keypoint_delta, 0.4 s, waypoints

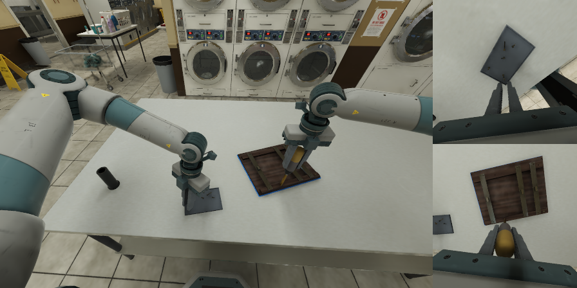R 275 456 363, 0 100 0, 100 0 -6, 35. L -105 567 264, -15 97 -19, 77 0 -64, 14. Base. Camera 619, 0 70 72, 100 0 0

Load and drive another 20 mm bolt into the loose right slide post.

R501504499508499501489500502 L499512499502500501501500501 B500500500
